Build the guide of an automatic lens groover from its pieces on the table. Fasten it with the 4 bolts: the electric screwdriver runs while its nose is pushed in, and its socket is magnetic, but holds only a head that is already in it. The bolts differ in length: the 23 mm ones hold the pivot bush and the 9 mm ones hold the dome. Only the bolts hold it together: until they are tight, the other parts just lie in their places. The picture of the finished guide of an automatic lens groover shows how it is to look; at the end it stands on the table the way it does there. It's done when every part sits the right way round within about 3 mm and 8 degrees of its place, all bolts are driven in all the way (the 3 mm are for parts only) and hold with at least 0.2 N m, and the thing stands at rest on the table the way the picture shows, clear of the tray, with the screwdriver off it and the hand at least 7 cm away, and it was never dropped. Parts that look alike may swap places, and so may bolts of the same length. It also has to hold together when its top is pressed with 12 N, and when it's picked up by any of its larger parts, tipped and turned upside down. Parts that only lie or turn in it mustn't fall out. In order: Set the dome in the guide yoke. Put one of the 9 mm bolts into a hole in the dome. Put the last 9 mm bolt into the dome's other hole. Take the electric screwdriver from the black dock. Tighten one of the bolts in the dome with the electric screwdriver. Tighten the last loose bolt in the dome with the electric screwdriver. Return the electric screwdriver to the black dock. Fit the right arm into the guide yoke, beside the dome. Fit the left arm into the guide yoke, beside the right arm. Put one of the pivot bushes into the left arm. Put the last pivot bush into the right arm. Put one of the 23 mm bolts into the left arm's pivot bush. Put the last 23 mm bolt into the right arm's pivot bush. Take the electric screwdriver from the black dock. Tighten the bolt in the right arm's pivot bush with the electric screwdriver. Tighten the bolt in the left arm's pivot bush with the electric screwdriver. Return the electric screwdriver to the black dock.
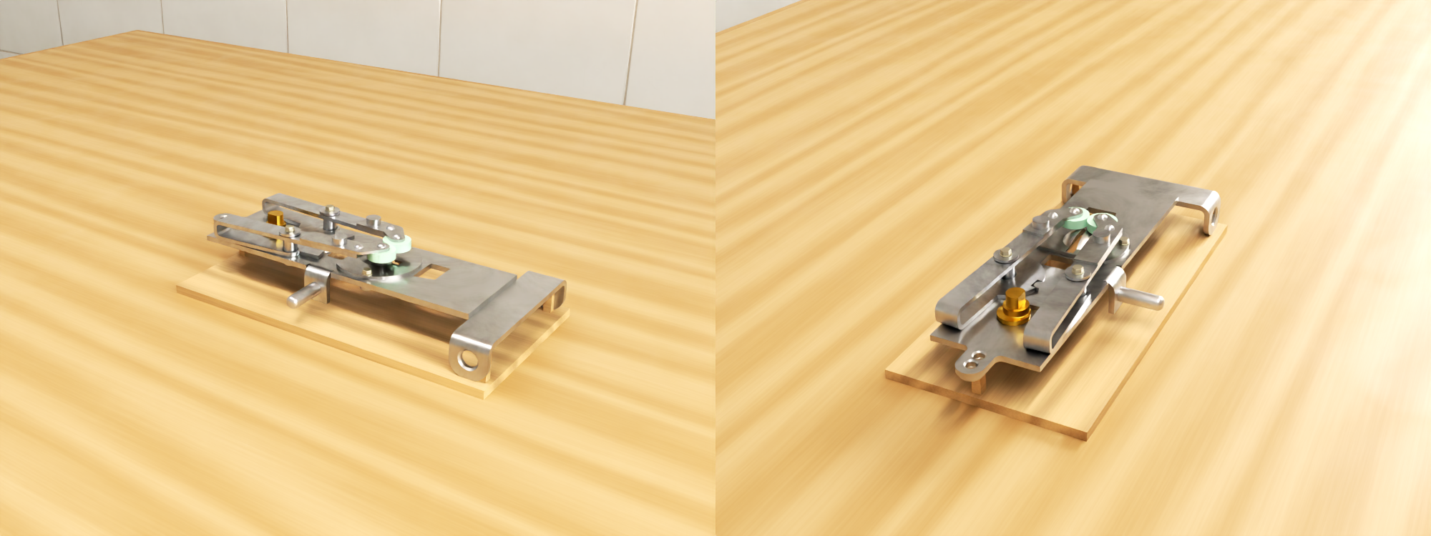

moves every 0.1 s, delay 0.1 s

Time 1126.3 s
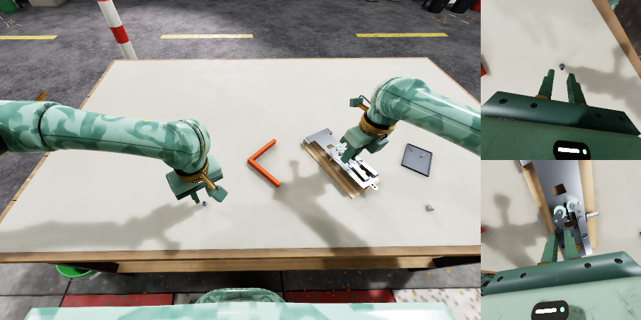C555 R575616335499600501591500542014e619557276 L472618306500600500414500448026e401548300

R500504499
R500504499
R500504500
R500504500
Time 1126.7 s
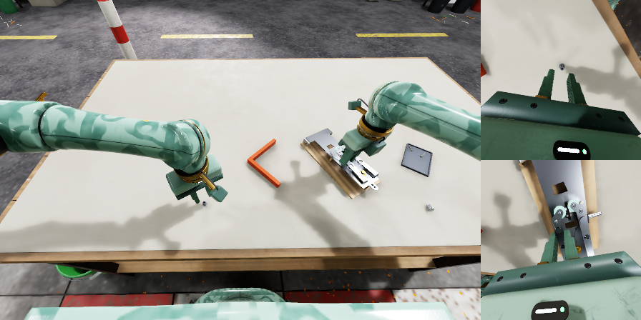C555 R575618335499600501591500542014e619558276 L472618306500600500414500448026e401548300

R500504500
R500504499
R500504499
R500503499
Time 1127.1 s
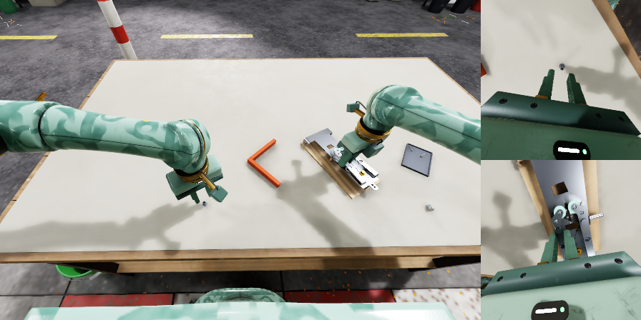C555 R575620335499600501591500542014e619559276 L472618306500600500414500448026e401548300

R499503500
R499503500
R500499499
hold
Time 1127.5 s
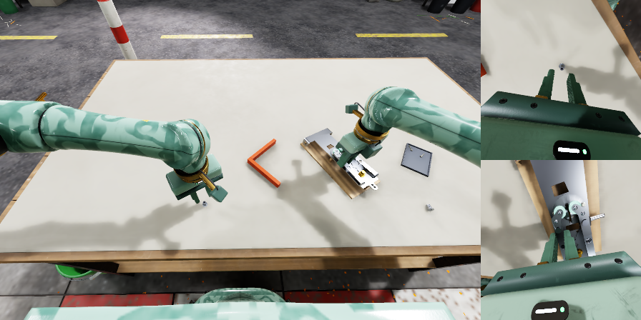C555 R575621335500600501591500542014e618559277 L472618306500600500414500448026e401548300

hold
R500499500
hold
hold
hold
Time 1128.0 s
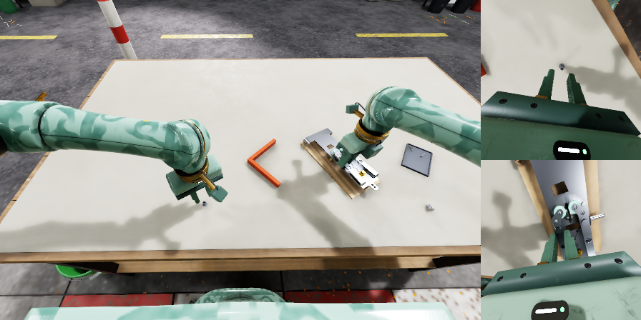C555 R575621335499600501591500542014e618559276 L472618306500600500414500448026e401548300

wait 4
R501500500
R502500500
hold
R501500501
R501499501
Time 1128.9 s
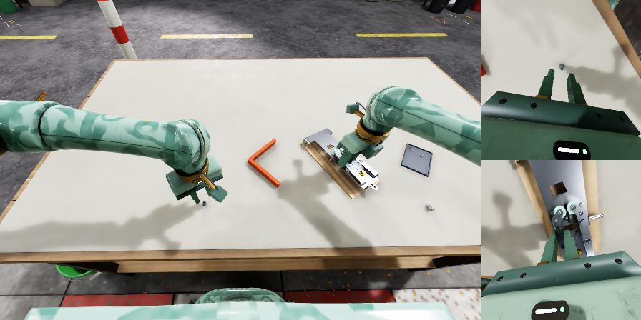C555 R576621335499600501591500542014e619559276 L472618306500600500414500448026e401548300

hold
hold
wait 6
R500500500500500500515
R500500500500500500508
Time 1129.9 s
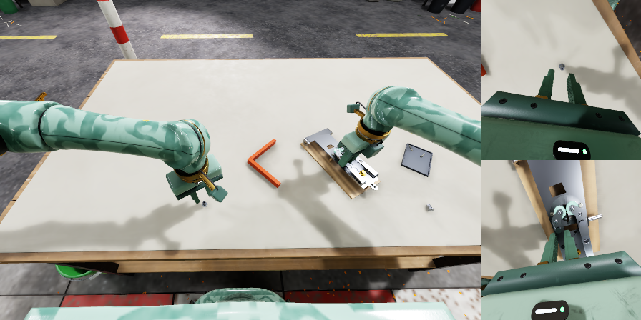C555 R576621336499600501591500542014e618559276 L472618306500600500414500448026e401548300

R500499499
hold
hold
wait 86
L500503500500500500496
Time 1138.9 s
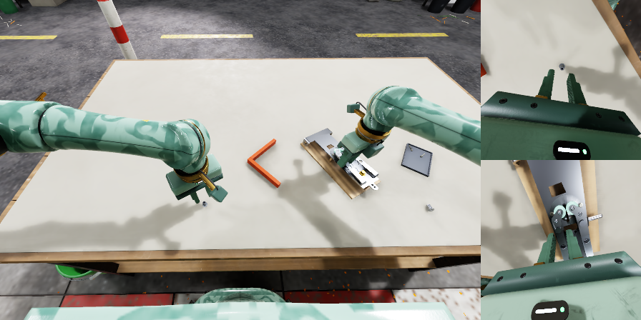C555 R576621335499600501591500542022e618559276 L472618306500600500414500448026e401548300

L499514499
L498524499
L499524499
L500517500
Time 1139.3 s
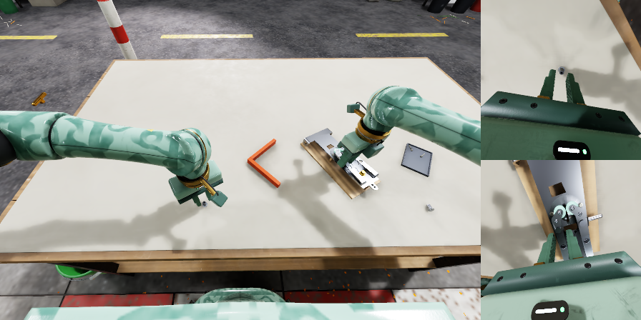C555 R576621335499600501591500542022e618559276 L471625306500600499414499448022e402552299

L500509500
L499504500
hold
hold
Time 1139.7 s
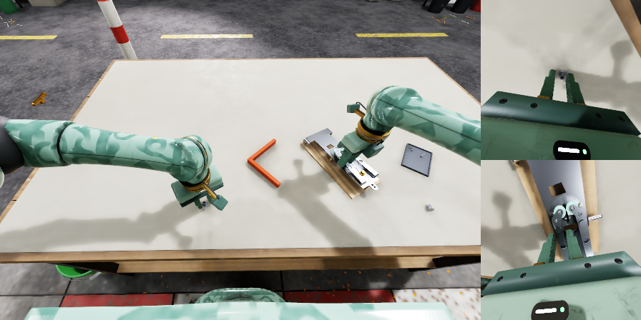C555 R576621335499600501591500542022e618559276 L471629306500600499414499448022e402555298

L500499500500500499478
hold
L500500499
hold
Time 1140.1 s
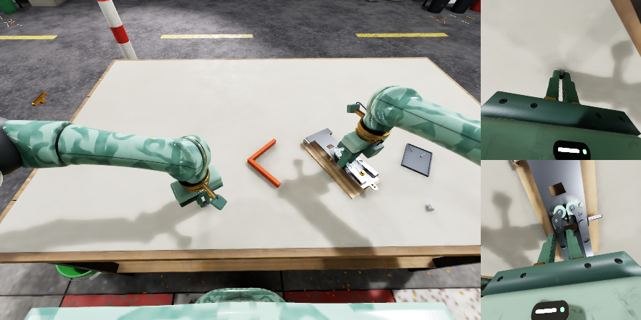C555 R576621335499600501591500542022e618559276 L471629306501600500414500448008e401555298

hold
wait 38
R500496500 L500497500
R500485499 L500491499
R495477496498502503500 L500484499
